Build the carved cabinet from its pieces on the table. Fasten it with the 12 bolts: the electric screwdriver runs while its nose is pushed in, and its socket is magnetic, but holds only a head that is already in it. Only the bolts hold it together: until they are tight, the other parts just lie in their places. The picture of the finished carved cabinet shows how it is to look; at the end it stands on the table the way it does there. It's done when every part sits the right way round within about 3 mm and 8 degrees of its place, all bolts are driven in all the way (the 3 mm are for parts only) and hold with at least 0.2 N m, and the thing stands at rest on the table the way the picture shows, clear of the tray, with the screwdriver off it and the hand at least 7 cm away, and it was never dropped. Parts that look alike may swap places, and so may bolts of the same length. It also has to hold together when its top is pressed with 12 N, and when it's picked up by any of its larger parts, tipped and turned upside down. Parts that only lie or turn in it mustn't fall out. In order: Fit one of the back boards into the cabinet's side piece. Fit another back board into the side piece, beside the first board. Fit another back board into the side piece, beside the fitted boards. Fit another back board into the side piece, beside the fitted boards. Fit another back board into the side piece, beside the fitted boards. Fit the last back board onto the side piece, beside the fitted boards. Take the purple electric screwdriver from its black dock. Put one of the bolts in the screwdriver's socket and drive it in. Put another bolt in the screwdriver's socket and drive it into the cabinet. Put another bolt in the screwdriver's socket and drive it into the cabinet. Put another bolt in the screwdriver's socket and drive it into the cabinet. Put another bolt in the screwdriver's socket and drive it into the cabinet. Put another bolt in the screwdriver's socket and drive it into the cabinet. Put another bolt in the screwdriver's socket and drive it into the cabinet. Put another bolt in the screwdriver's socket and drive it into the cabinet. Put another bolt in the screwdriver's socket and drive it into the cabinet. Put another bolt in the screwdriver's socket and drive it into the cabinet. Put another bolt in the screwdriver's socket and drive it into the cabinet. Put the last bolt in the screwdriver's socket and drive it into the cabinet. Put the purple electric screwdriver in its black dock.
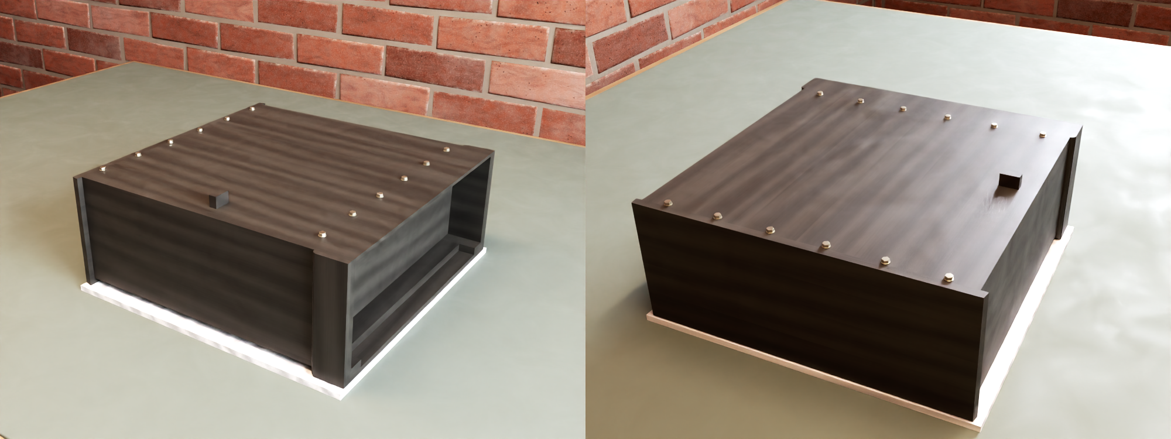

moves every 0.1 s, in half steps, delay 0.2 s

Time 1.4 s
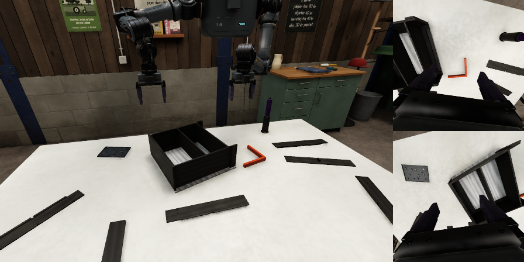C527 R446572464498600498598502520094e411487524 L553576489502600500598498520094e595550563

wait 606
R500504500 L500504500
R500518500e500518500 L500518500e500518500
R500534500e500536500 L500534500e500536500
R501546502e500548500 L501544502e499548498
R500548500e500550500 L500548500e499552498
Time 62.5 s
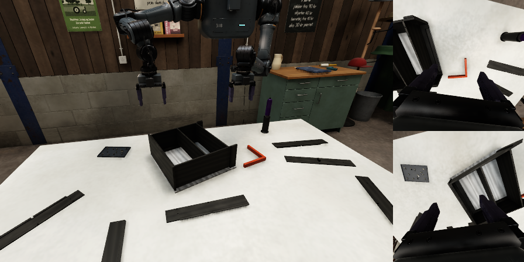C527 R446575464498600498598502520094e411489524 L553579489502600500598498520094e595551563

R500546500e500548500 L500548500e499550498
R500538500e498538501 L500538500e499544498
R500522500 L500520500
hold
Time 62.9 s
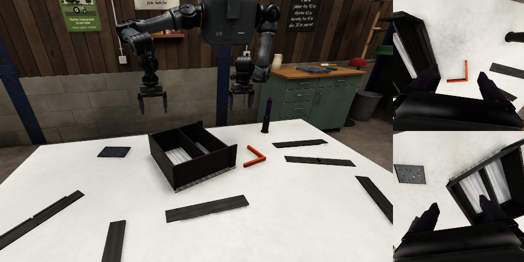C527 R447585464498600498598502520094e411500524 L553590489502600500598498520094e595561563

R499500498
L500504500
hold
hold
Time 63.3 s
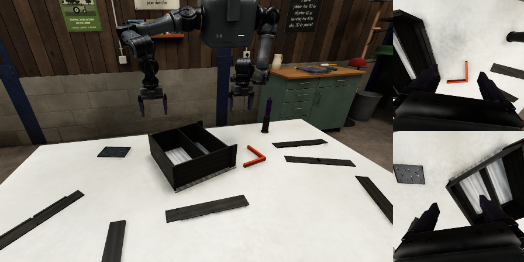C527 R446587464498600498598502520094e411502524 L553591489502600500598498520094e595564563

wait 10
L501500497500502500500
L502500493497508497500
L504502486492516496500
L508504479489526493500
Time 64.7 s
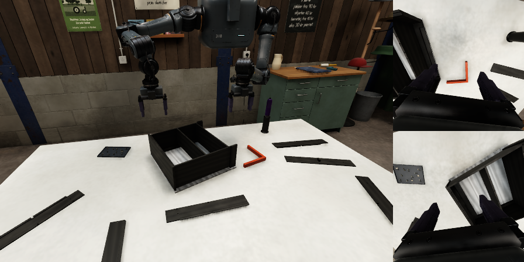C527 R446587464498600498598502520094e411502524 L553591489502600500598498520094e595564563

L510504472486534490500
L510504465484542488500e528502483
L512506460481550485500
L513506456481560481500
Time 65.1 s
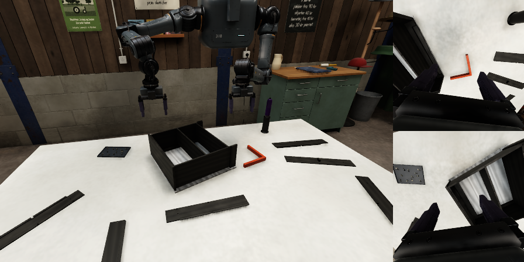C527 R446587464498600498598502520094e411502524 L554592484507599491600493501094e598564561

L512504452480566477500
L513506450481572473500
L515508449481580468500
L513510450482586464500
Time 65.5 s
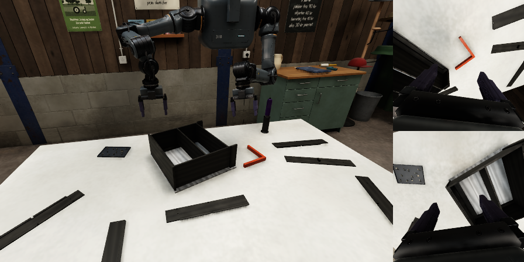C527 R446587464498600498598502519094e411503524 L557593474514595472588476459094e606563557

L514514453485590459500
L517516457487592454500e561474474
L521520460490596451500
L524528469493598447500e560470478
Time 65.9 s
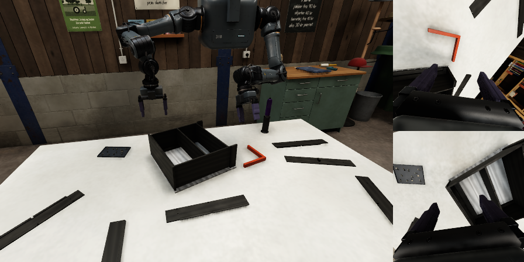C527 R446587464498600498598502520094e411503524 L560595463514586451536449422094e618559550

L532534477497598444500
L541538485500596443500e561464482
L550544492505596444500e557464488
L558548502509596443500e560460489
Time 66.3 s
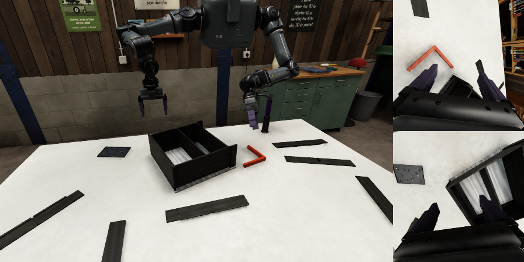C527 R446587464498600498598502520094e411503524 L565601456506579439452448429094e632552545

L571548511509592444500
L582548520513590450500e559454494
L593546527518586452500
L600544535521582455500
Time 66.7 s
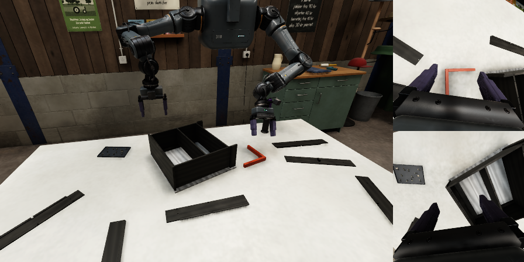C527 R446587464498600498598502520094e411503524 L578612457497582443402485484094e645542542

L603538540521576462500e547456504
L605530546522572465500
L605524552524566471500
L603518553526560477500
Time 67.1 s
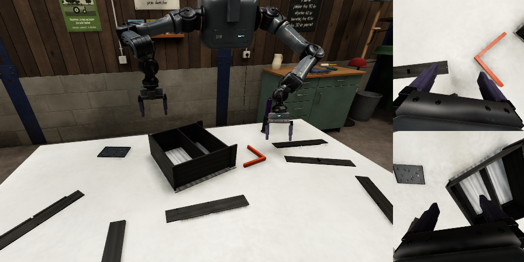C527 R446587464498600498598502520094e411503524 L597621463495590456409514540094e657532542

L598512555525554481500
L591506555523548486500
L582502553522542489500
L572498548520536491500
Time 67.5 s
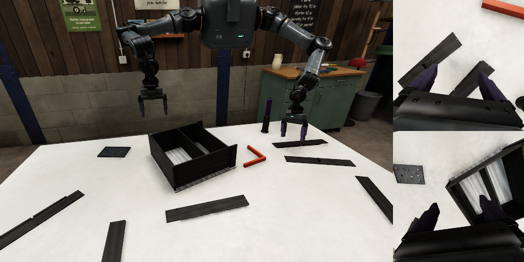C527 R446587464498600498598502520094e411503524 L623626477497598479448517584094e665523544

L560496542520530496500
L552494538516524497500
L541494531512518498500
L529496524510514499500
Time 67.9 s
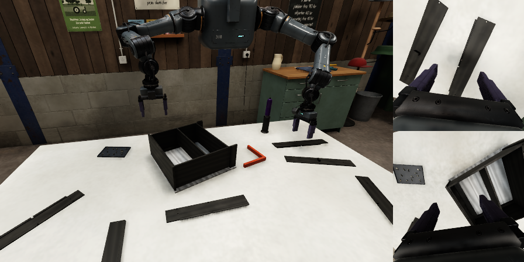C527 R446587464498600498598502520094e411503524 L639625488499600495475505597094e670517547

L518496515506508500500
L509498508503504501500
hold
hold
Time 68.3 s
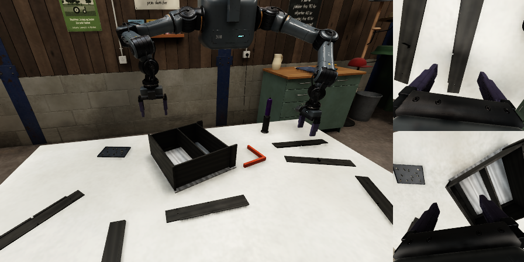C527 R446587464498600498598502520094e411503524 L646624493500600502486498599094e673514549

hold
hold
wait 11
L500506500500500500478
L500524500
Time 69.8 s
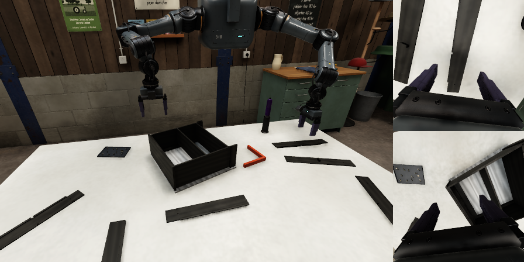C527 R446587464498600498598502520094e411503524 L647624494500600502487498599094e673514549

L498542501
L497556503
L499560503
L501550502
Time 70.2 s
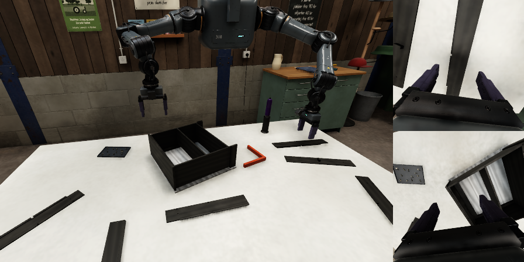C527 R446587464498600498598502520094e411503524 L647631494499600502487497599080e671517548

L502534499
L502524499
L500518500
L498514501
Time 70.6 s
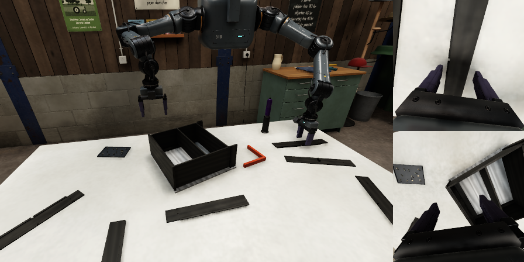C527 R446587464498600498598502520094e411503524 L647640494499600503487497599072e667522546

L500510500
L502508499
L500506500
L498506501
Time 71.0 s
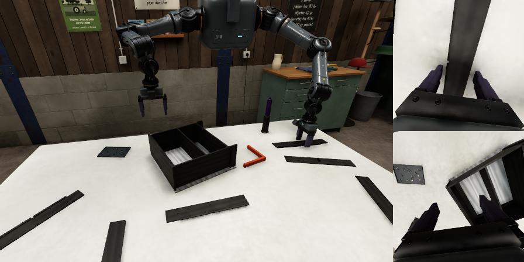C527 R446587464498600498598502520094e411503524 L647644494499600502487498599072e665524545

L500506500
hold
hold
hold
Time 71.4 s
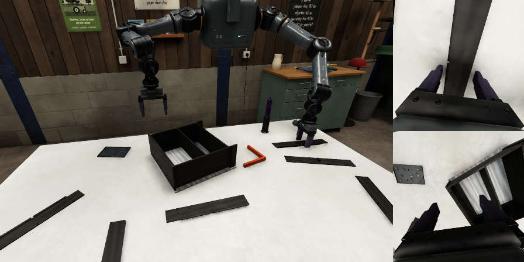C527 R446587464498600498598502520094e411503524 L647644494500600502487498599072e665525545

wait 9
L499506503500500500470
hold
hold
hold
hold
hold
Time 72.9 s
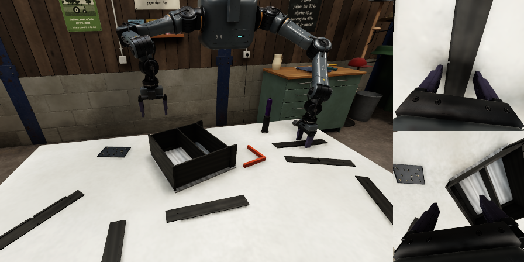C527 R447587464498600498598502520094e411503524 L647644494500600502487498599071e665525545

L499506503
hold
hold
hold
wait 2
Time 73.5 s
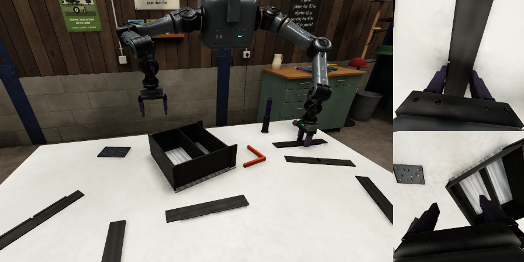C527 R447587464498600498598502520094e411503524 L647644494500600502487498599053e665525545

hold
hold
L499500503
L499486503
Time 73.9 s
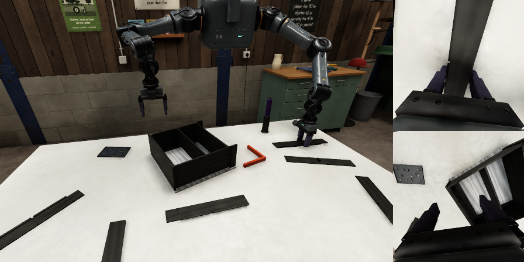C527 R447587464498600498598502520094e411503524 L647644494500600502487498599053e665525545

L500464500
L503444497
L502432499
L500420500
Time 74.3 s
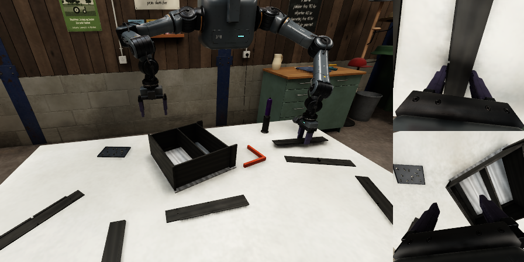C527 R446587464498600498598502520094e411503524 L647639494500600502487498599053e667523546

L500412500
L500410500
L498414501
L499422503e517460507
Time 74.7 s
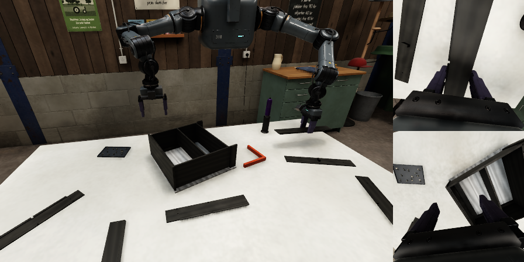C527 R446587464498600498598502520094e411503524 L647620494500600502487498599053e673514550

L498432501
L499448498
L500464500
L500482500
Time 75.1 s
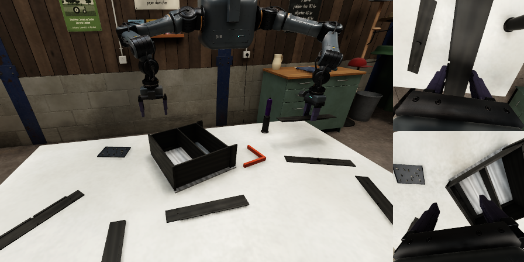C527 R446587464498600498598502520094e411503524 L646604494500600502487498599053e678505552

L500496500
hold
hold
hold
B502500496
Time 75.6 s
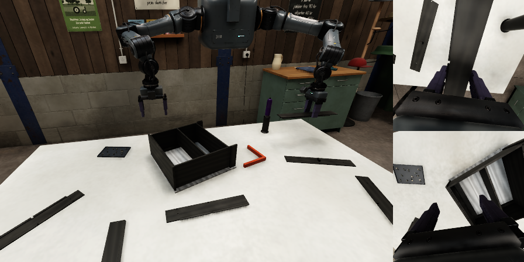C527 R446587464498600498598502520094e411503524 L647600494500600502487498599053e678503553

B505501488
B508502479
B512503470
B515504461
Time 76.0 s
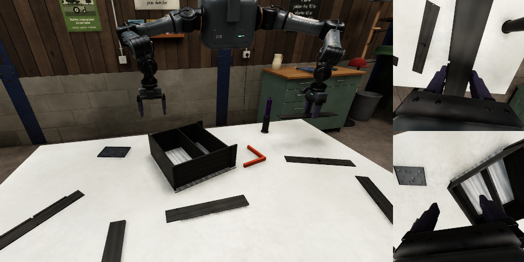C527 R444587465498600498599502517094e410503525 L645600490500600502489498599053e678503550

B518505453
B521505446
B524505440
B527505434
